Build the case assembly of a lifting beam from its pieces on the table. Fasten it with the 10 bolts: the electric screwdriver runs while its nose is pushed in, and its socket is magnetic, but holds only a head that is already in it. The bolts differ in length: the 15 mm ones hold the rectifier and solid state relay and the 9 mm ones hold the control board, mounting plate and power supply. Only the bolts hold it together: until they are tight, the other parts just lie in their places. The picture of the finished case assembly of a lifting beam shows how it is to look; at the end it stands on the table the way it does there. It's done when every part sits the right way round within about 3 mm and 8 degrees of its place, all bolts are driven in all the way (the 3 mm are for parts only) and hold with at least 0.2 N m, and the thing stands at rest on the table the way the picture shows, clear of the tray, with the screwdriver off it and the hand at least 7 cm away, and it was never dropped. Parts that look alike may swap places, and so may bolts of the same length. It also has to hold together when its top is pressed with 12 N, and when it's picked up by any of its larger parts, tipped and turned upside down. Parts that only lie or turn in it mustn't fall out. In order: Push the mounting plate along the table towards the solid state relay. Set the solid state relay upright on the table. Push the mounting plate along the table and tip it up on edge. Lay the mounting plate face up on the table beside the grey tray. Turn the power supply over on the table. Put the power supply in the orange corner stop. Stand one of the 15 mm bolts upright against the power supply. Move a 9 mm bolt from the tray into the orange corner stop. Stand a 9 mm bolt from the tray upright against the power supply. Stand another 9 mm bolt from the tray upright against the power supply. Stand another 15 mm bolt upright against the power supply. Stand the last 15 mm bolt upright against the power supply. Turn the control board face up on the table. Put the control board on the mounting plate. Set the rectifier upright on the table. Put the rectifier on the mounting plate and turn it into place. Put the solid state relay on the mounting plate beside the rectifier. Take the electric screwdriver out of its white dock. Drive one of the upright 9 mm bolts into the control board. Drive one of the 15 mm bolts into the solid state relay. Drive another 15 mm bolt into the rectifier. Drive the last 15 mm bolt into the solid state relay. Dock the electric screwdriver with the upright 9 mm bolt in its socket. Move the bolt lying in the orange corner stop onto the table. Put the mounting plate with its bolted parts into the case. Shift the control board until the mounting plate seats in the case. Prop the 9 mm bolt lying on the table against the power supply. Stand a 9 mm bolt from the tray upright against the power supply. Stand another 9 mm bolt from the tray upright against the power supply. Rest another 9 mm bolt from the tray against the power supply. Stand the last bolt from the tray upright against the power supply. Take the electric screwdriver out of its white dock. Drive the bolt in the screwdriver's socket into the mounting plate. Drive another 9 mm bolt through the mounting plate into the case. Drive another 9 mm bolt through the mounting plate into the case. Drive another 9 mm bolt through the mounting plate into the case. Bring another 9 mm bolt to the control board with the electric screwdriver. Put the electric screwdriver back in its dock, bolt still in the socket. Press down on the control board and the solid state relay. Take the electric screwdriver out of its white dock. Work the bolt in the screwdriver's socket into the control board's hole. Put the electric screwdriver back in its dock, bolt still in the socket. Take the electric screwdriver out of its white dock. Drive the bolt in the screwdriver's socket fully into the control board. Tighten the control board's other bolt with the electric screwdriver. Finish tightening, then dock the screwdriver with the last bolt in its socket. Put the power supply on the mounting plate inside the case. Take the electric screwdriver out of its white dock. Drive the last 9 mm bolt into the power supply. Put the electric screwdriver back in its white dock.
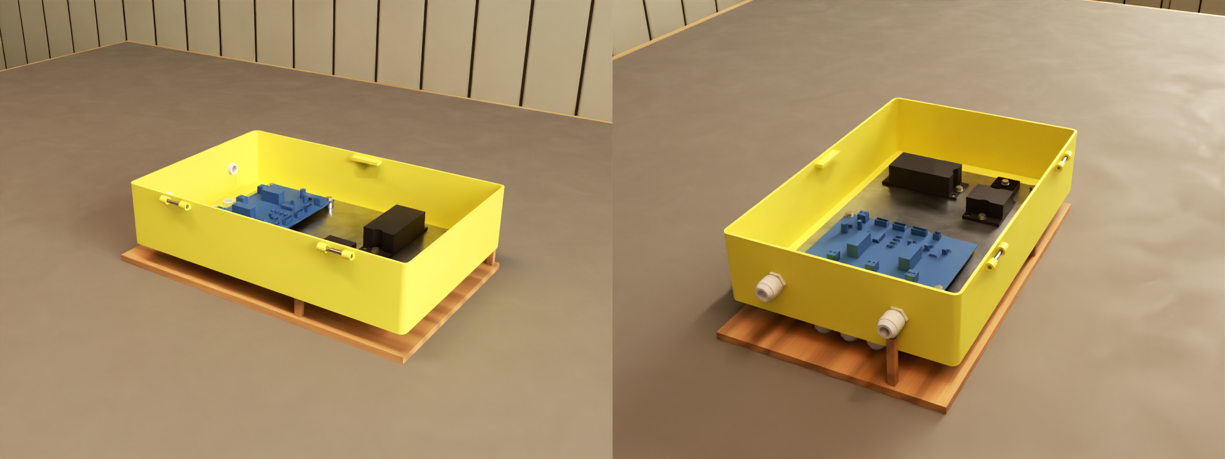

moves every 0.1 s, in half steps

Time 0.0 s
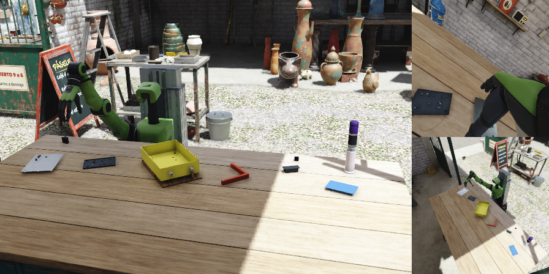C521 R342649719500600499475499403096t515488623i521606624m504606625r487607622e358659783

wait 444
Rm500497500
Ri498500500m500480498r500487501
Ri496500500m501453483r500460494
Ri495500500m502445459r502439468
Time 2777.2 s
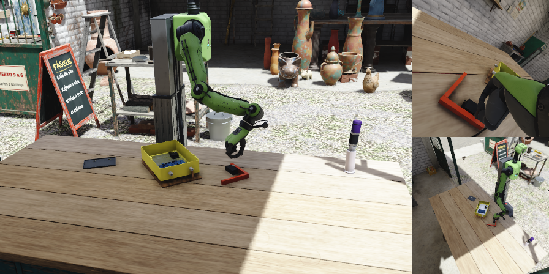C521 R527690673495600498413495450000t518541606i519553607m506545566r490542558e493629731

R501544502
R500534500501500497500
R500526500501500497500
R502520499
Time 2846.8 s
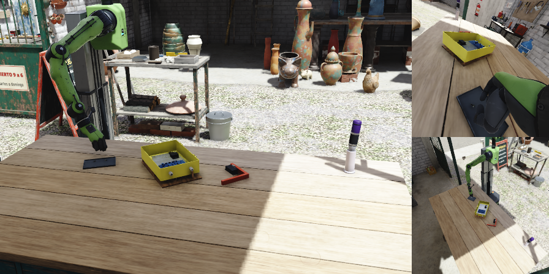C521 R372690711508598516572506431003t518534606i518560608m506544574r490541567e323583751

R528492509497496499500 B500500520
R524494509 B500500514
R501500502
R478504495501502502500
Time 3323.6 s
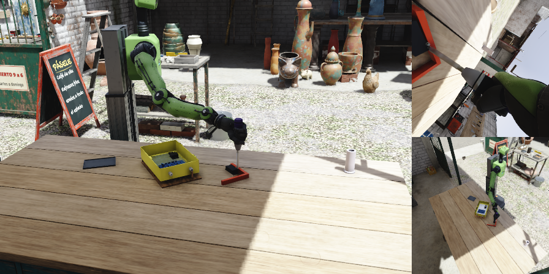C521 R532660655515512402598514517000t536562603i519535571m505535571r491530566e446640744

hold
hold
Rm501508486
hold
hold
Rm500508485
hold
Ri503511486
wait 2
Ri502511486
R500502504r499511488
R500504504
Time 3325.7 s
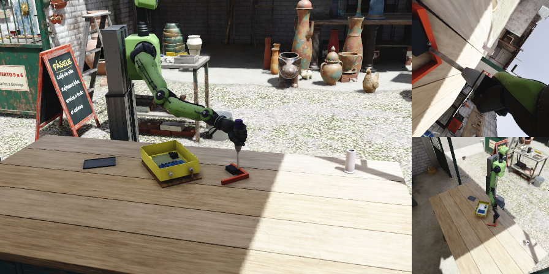C521 R532661654515512402598514516000t536562603i520535571m506534571r491530566e447639745

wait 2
Rm500508484
R501504502
R500502504
R501500506
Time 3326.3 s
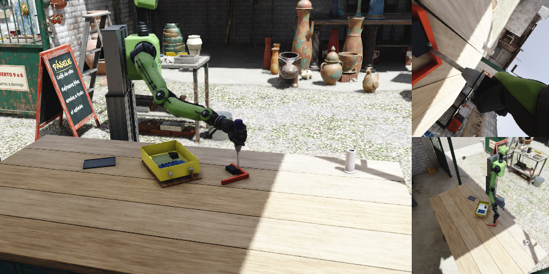C521 R532662655515513402598514516000t536562603i519535571m505534571r491530566e447640745

R501498506
R500496504
R499492503
R501486502
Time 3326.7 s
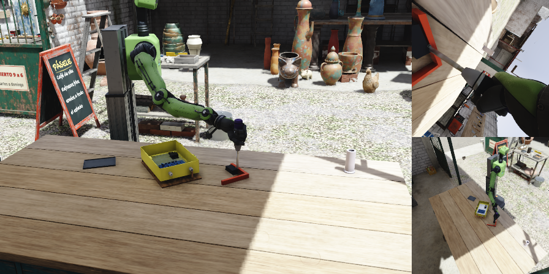C521 R532661655515513402598514517000t536562603i519535571m505534571r491530566e446640745

R501480502i502512486
R499478503502502499500
R497476504r500512488
R498480505
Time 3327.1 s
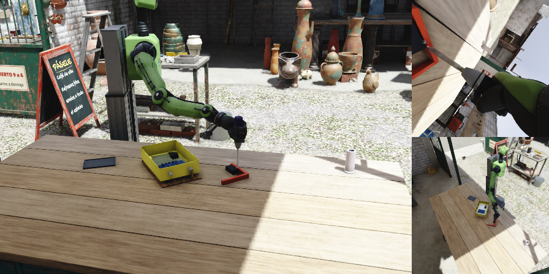C521 R532657655514513402598514515000t536562603i519535571m505534571r491530566e445639744

R498490505501500502500
hold
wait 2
Rr499511488
hold
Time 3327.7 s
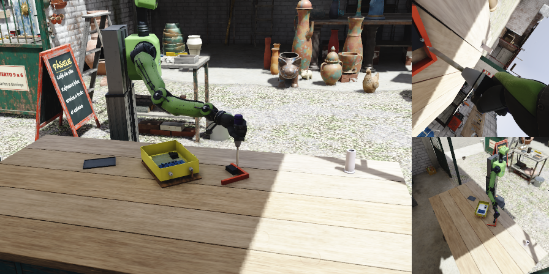C521 R532656655513512402598514515000t536562603i519535571m505534571r491530566e445639743

hold
hold
Rr498511488
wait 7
Ri503512487
Rr499512489
hold
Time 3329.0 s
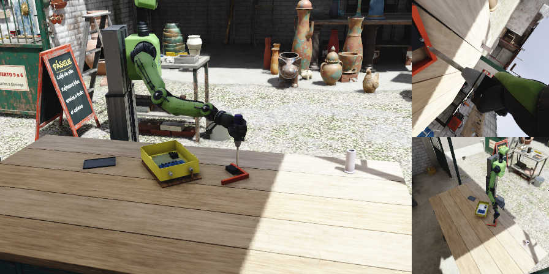C521 R532656655513512402598514515000t536562603i520535571m505534571r491530566e445639743

hold
hold
Ri502511486m500508485r499511488
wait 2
Rr499511487
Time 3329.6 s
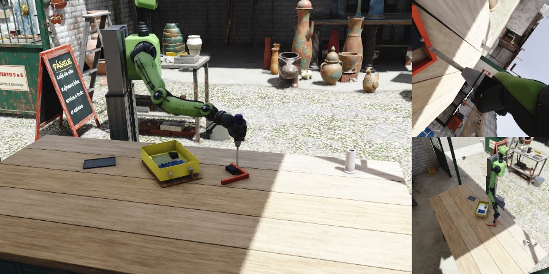C521 R532656655513512402598514515000t536562603i520535572m506534570r491531567e445639743

hold
Ri501511486
Rm500509486
hold
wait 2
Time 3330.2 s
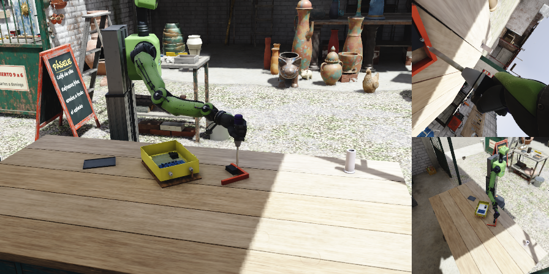C521 R532656655513512402598514515000t536562603i519535572m506534570r491530566e445639743

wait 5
Rm500509487
hold
hold
hold
Rr499511487
hold
hold
hold
Ri502511485
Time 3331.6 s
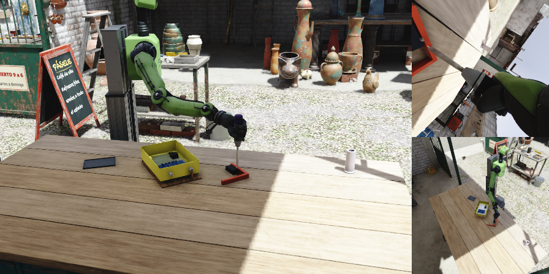C521 R532656655513512402598514515000t536562603i519535572m505534571r491530566e445639743

hold
hold
hold
Rr499511486
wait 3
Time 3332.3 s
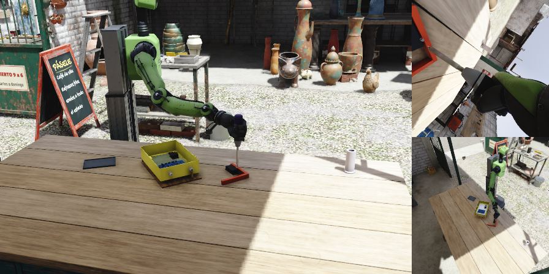C521 R532656655513512402598514515000t536562603i520535571m505534571r491530566e445639743

Rr499511487
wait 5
Rm500509487
hold
hold
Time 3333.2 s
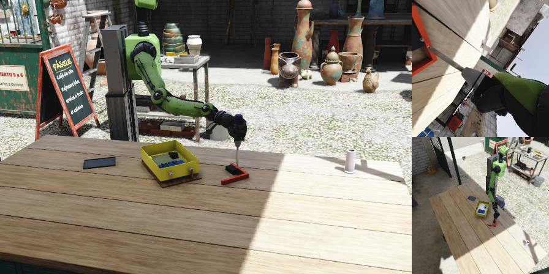C521 R532656655513512402598514515000t536562603i520535571m505534571r491530566e445639743

hold
hold
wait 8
Rm500509488
hold
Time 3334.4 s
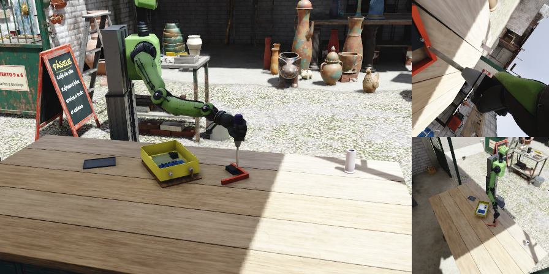C521 R532656655513512402598514515000t536562603i520535571m505534571r491530566e445639743

hold
hold
hold
hold
Rm500508486
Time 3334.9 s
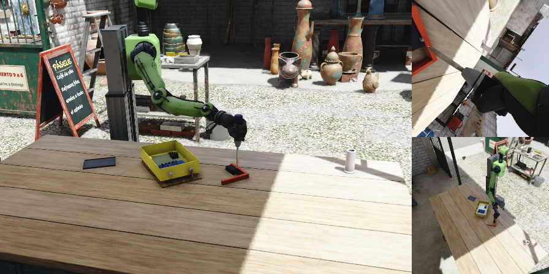C521 R532656655513512402598514515000t536562603i520535571m505535571r491530566e445639743

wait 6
Rr499511488
hold
Rm501508485
hold
hold
Rm500508485
hold
hold
Ri503511486
hold
Ri502511486
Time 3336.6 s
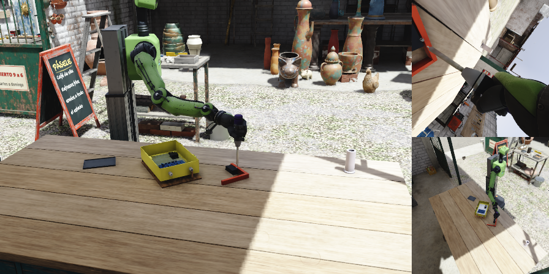C521 R532656655513512402598514515000t536562603i520535571m505535571r491530566e445639743

hold
hold
Rm500508484
hold
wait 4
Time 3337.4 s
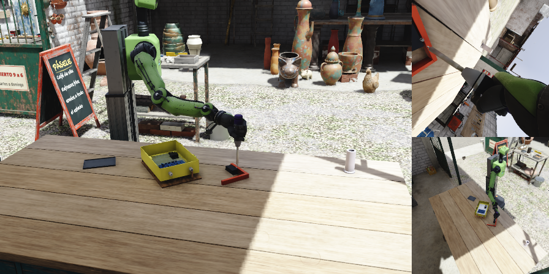C521 R532656655513512402598514515000t536562603i520535571m505534571r491530566e445639743

R500494504
R500488504502502499500
R498478505
R498470505503504501500
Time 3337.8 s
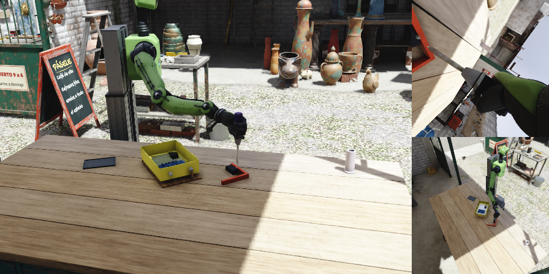C521 R532653655512512401598514514000t536562603i520535571m505534571r491530566e444639743

R496458506503506501500
R495446504502508499500
R495444504502508499500
R497444504502508499500
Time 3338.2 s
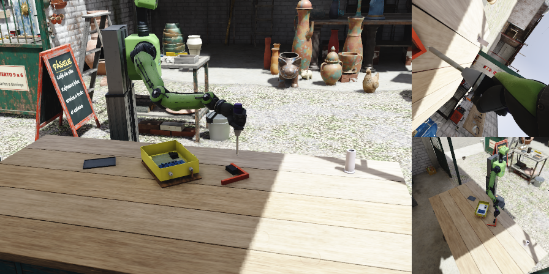C521 R530643655507513401599514508000t536562603i520535571m505534571r491530566e443636741

R500448504501506502500
R500454504501506502500
R500470504
R499486503502502499500i501512486
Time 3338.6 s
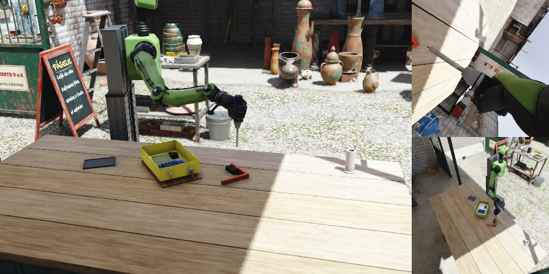C521 R530635655503512401599514505000t536562603i520535571m505534571r491530566e444634740

hold
hold
hold
hold
R499500503t498504498m501508484 B500500496
